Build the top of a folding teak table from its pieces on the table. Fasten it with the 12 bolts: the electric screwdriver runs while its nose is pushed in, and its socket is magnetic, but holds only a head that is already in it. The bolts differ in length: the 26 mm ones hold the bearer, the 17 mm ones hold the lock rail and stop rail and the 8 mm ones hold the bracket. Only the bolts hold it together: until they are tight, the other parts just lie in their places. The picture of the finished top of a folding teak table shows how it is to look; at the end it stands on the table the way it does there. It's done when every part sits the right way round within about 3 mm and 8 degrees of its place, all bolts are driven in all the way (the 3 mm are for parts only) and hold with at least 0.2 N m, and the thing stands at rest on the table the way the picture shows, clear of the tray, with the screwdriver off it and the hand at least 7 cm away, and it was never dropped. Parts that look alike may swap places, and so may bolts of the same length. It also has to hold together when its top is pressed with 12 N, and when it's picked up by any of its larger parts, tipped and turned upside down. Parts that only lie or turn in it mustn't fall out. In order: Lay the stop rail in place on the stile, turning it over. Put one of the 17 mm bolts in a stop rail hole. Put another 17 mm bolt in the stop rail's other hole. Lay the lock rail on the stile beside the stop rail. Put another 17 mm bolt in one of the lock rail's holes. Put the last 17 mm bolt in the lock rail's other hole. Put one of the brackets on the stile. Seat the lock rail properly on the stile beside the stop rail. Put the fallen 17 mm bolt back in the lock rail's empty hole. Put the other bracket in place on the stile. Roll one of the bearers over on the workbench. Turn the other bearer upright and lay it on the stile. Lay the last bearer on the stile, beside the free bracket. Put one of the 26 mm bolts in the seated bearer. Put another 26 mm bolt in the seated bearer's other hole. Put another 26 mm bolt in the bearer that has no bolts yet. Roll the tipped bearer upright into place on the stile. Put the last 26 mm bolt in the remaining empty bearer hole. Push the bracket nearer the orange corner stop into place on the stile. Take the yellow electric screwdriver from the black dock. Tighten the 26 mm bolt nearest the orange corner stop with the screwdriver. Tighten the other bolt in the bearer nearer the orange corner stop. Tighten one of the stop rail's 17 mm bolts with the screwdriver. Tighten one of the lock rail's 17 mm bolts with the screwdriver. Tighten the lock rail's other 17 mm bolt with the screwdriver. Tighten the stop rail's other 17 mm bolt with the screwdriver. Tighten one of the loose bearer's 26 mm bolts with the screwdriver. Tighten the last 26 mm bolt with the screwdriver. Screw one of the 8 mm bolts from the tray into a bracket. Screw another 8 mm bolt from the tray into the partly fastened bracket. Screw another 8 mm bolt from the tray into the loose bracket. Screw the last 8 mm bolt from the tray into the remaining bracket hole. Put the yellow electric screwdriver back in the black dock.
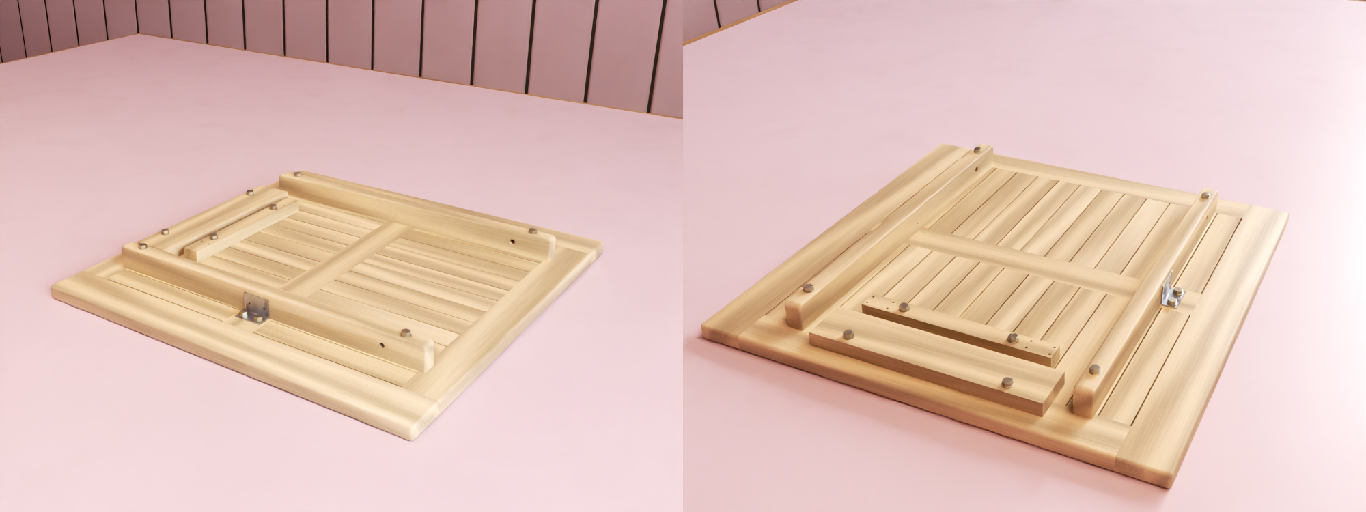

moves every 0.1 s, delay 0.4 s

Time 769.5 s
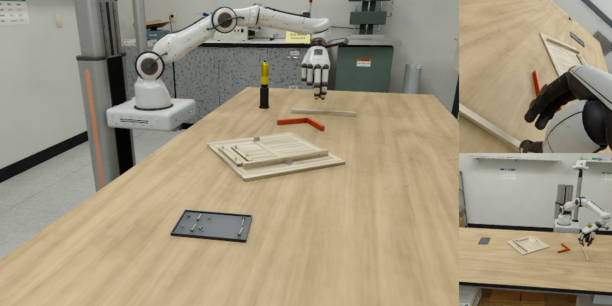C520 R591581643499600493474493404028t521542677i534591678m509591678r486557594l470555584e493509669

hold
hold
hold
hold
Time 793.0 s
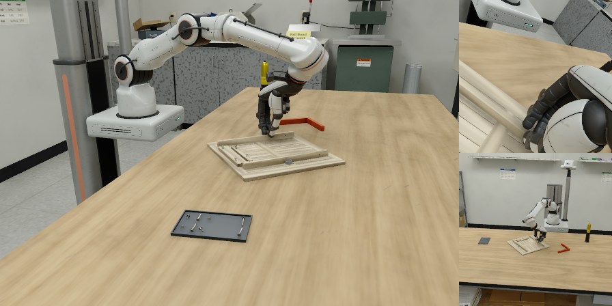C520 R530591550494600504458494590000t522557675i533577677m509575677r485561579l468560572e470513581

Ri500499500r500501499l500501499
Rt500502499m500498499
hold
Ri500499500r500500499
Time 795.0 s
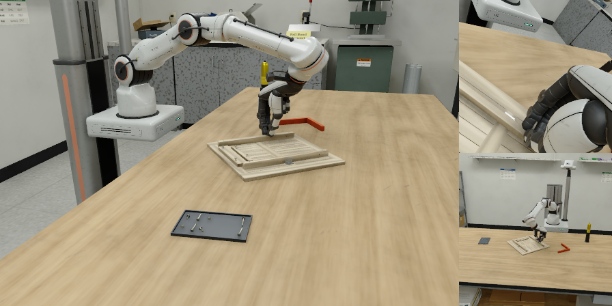C520 R530592550494600504458494590000t522559674i533576677m509574677r486561579l469560572e470513581

hold
hold
Rm500497499
hold
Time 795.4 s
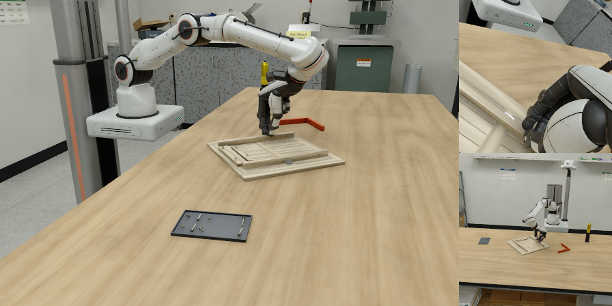C520 R530592550494600503458494590000t522560674i533576677m509574676r486561579l469560572e470513581

hold
hold
hold
Ri500499499
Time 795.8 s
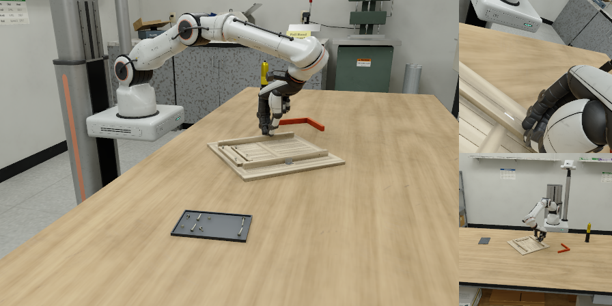C520 R530591550494600504458494591000t522559675i533576677m509574677r486561579l469560572e470513581

hold
hold
Rt500503499
hold
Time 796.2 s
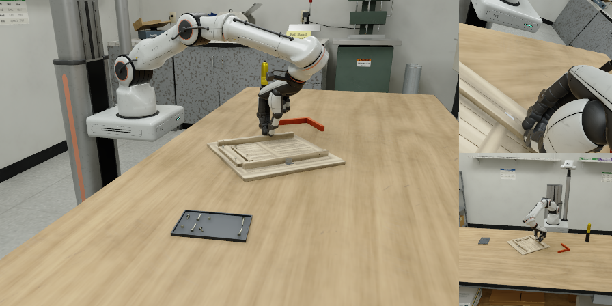C520 R530591550494600504458494591000t522560675i533576677m509574677r486561579l469560572e470513581

hold
hold
hold
hold
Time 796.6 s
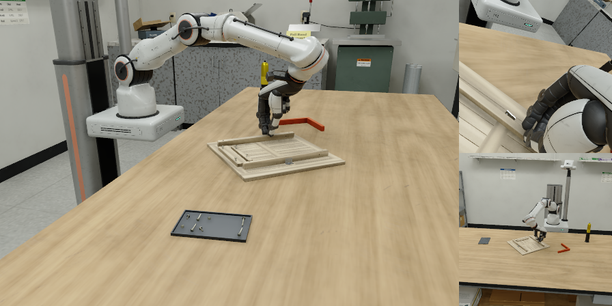C520 R530592550494600504458494591000t522559675i533576676m509573677r486561579l469560572e470513581

hold
hold
hold
hold
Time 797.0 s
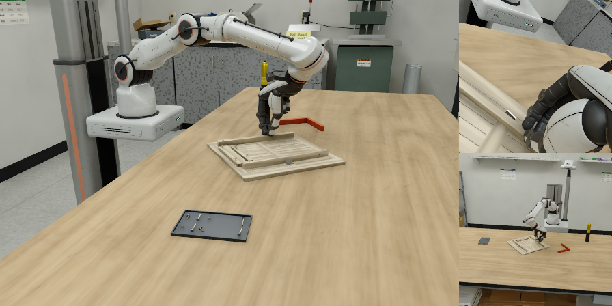C520 R530592550494600504458494591000t522560674i533575676m509574677r486561579l469560572e470513581

hold
hold
hold
hold
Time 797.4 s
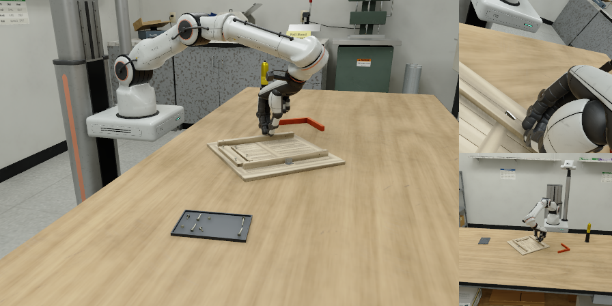C520 R530591550494600504458494590000t522560674i533576676m509574677r486561579l469560572e470513581

hold
hold
hold
hold
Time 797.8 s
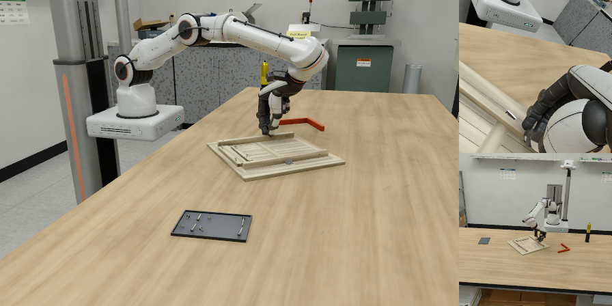C520 R530591550494600504458494591000t522560674i533576676m509574677r486561579l469560572e470513581

hold
hold
hold
hold
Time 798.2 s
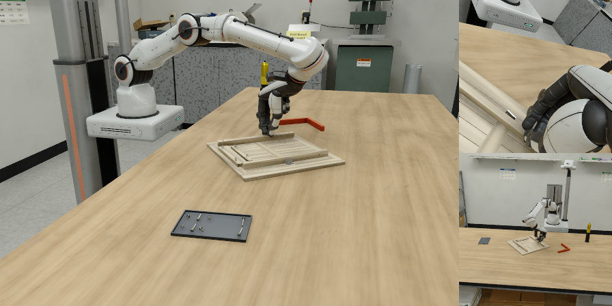C520 R530592550494600504458494591000t522560674i533575676m509574677r486561579l469560572e470513581

hold
hold
hold
hold
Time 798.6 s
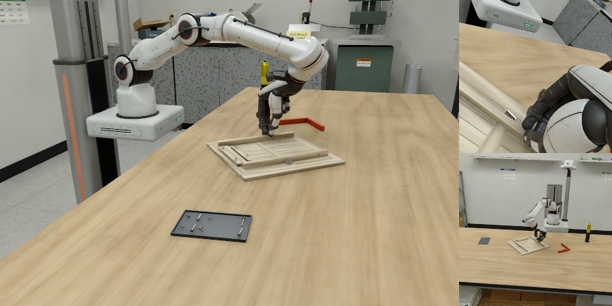C520 R530591550494600504458494591000t522560675i533575676m509573677r486561579l469560572e470513581

hold
hold
hold
hold
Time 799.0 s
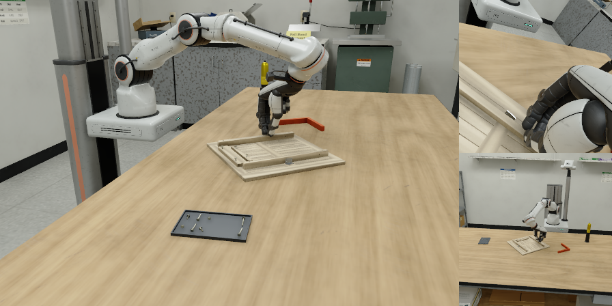C520 R530591550494600504458494591000t522560674i533576676m509574677r486561579l469560572e470513581

hold
hold
hold
hold
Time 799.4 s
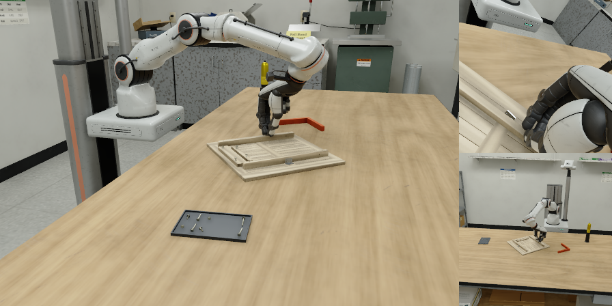C520 R530592550494600503458494591000t522560674i533576676m509574677r486561579l469560572e470513581

hold
hold
hold
hold
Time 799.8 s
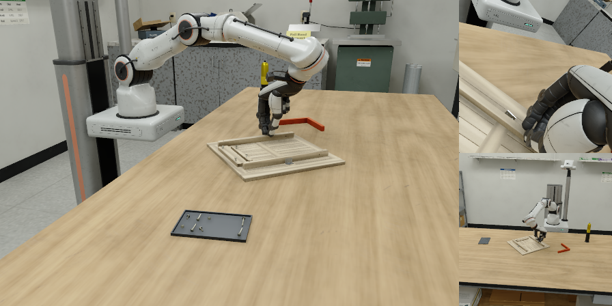C520 R530592550494600504458494590000t522560674i533576676m509574677r486561579l469560572e470513581

hold
hold
hold
hold
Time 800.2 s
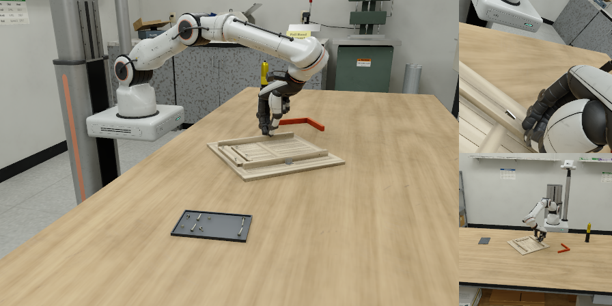C520 R530592550494600504458494590000t522560674i533576676m509574677r486561579l469560572e470513581

hold
hold
hold
hold
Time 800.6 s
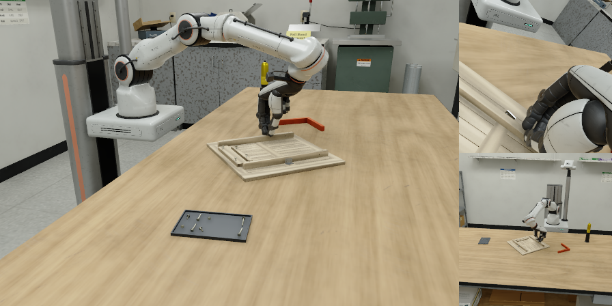C520 R530592550494600504458494590000t522560674i533575676m509574677r486561579l469560572e470513581

hold
hold
hold
hold
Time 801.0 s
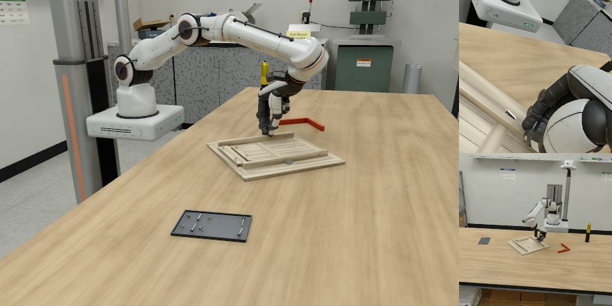C520 R530592550494600504458494590000t522560674i533575676m509574677r486561579l469560572e470513581

hold
hold
hold
hold
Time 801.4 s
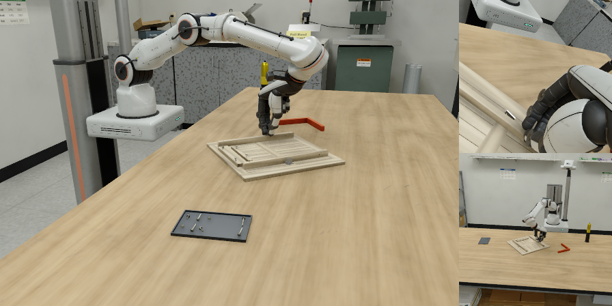C520 R530591550494600504458494590000t522560674i533575676m509575677r486561579l469560572e470513581

hold
hold
hold
hold
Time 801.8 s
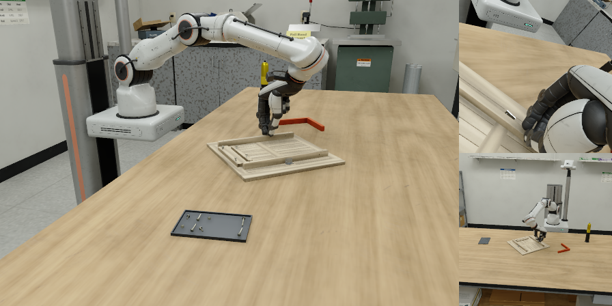C520 R530591550494600504458494590000t522560674i533575676m509574677r486561579l469560572e470513581

hold
hold
hold
hold
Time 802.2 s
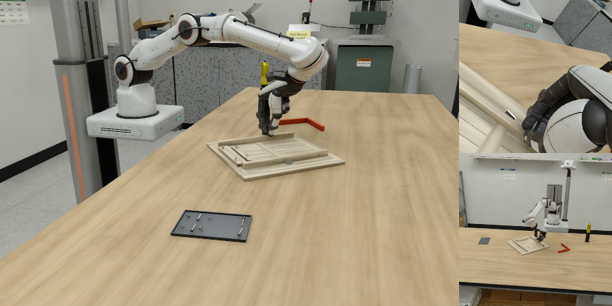C520 R530592550494600504458494591000t522560674i533575676m509574677r486561579l469560572e470513581

hold
hold
hold
hold
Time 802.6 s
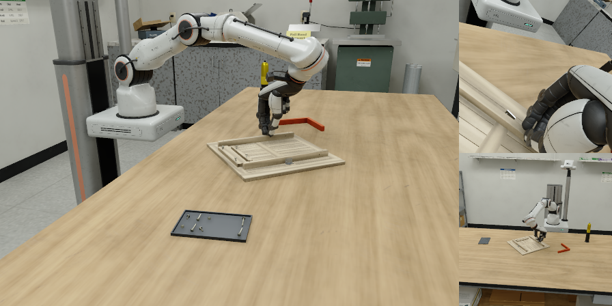C520 R530592550494600504458494590000t522560674i533575676m509574677r486561579l469560572e470513581

hold
hold
hold
hold
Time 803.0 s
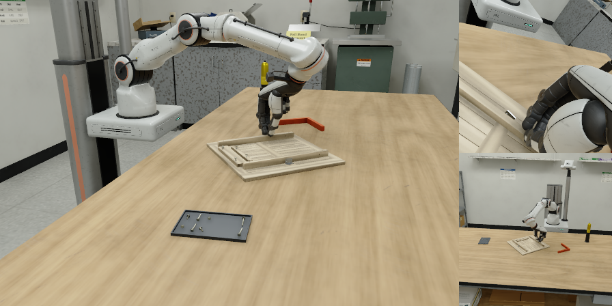C520 R530592550494600504458494590000t522560674i533575676m509574677r486561579l469560572e470513581

hold
hold
hold
Rt500501500
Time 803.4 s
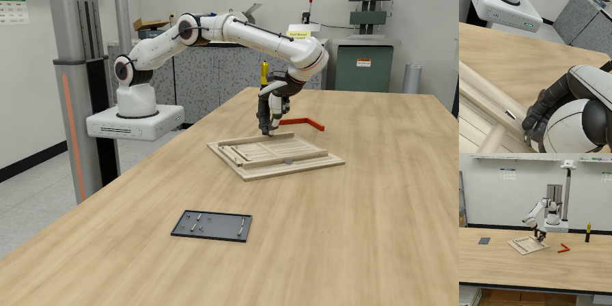C520 R529592550494600504458494590000t522560674i533575676m509574677r486561579l469560572e470513581

R499499500t500497501i500503501m500501500r500499503l501498502
R499498500t500490502i500509502m500509501r500498507l501496507
R499494500t499485502i501513502m500514501r500495511l500498508
R500492501t499486502m500513501r500497510l500499508
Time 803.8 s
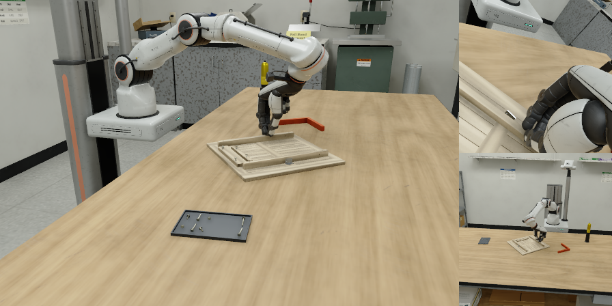C520 R530592550494600504458494590000t522560674i533575676m509574677r486561579l469560572e470513581

R500487501i500506500r500499508l500499506
R499483501t500497500m500503500
R499480501
R499478501
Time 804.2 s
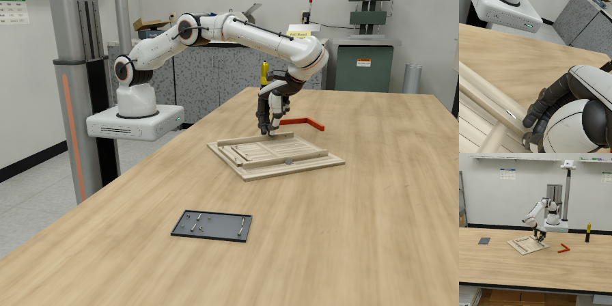C520 R529591550494600504458494590010t522552676i533583678m509582678r486558586l470556578e470513581

R499482501
R499488501500500500500
R499494501
hold
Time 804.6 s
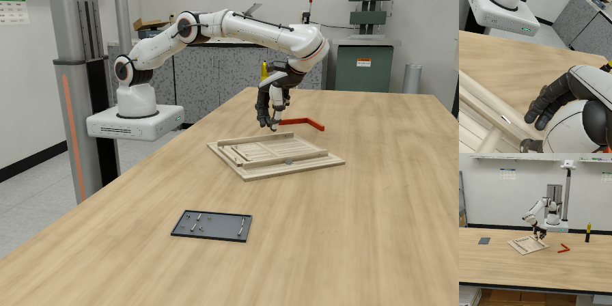C520 R530584550494600504458494590024t521544677i533589678m509589678r486557594l470555584e469511581

hold
hold
hold
hold
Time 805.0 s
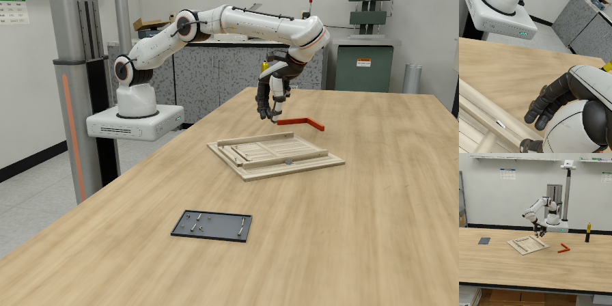C520 R530578550495600504458495590024t521544677i533589678m509589678r486557594l470555584e469510581

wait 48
Ri500501500
Rt500491502i500512503m499493495
Rt500472503i497531504m498476474
Rt500455502i493547501m499475451
Rt500453497i493541497m500480442
Rt500466495i492529494m502494459
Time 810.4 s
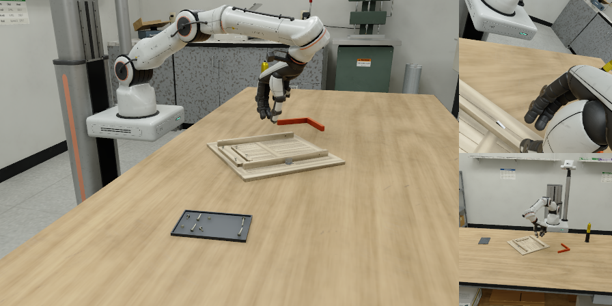C520 R530578550494600504458494590025t521544677i533590678m509589678r486557594l470555584e469511581

Ri494512496
Ri496507497m501500493
Rm500501495
hold
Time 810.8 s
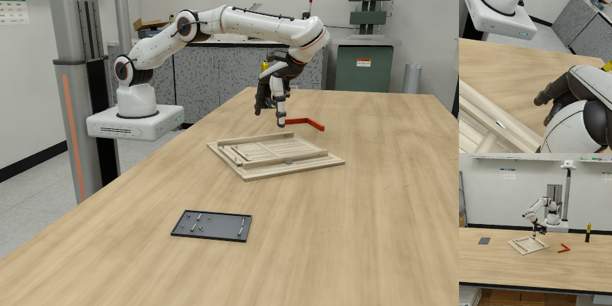C520 R530578550494600504458494590083t521496678i527639680m508561621r486557594l470555584e469511581

R498499500t500507501i499499500
R489503497500501500500t500512501i499495500
R477509493500503499500t500516501i499491500
R469513491500505498500t500513500i500493499
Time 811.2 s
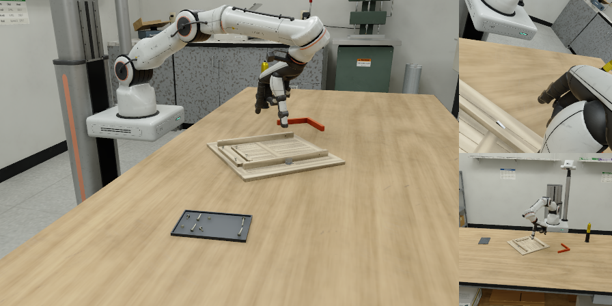C520 R530578550494600504458494590097t521484675i522643678m509561607r486557594l470555584e469511581

R465514491499505497500t500513500
R464515490499505498500t500514500i500495499
R463515489500505498500t500514500i500490499
R471512491500504498500t500512500i500489500
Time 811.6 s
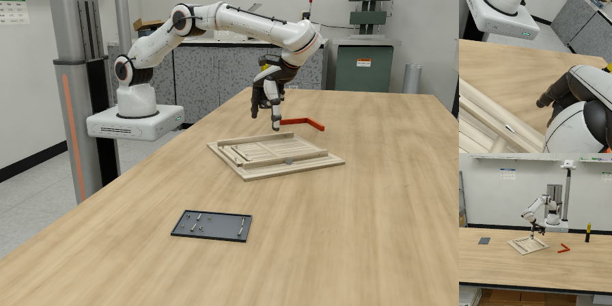C520 R525581549495600504459495591081t521496676i521635680m509561606r486557594l470555584e465506581

R485505496t500509496i500489500
Rt500509489i500488494
R500498501500500501500t501509484i500488490
Ri502488483
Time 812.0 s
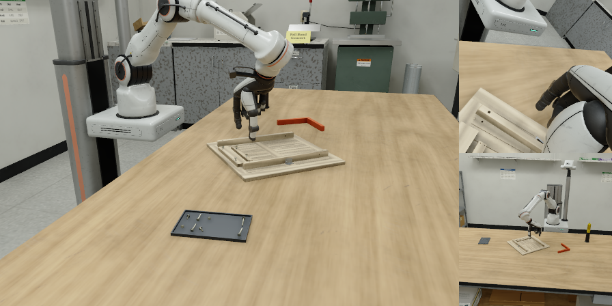C520 R508589543499600503467497595056t521515676i521624678m509561606r486557594l470555584e455495581

R499499501t501504491i502489484
Rt501507493i502489489
Rt502512495i502490496
Ri501494499
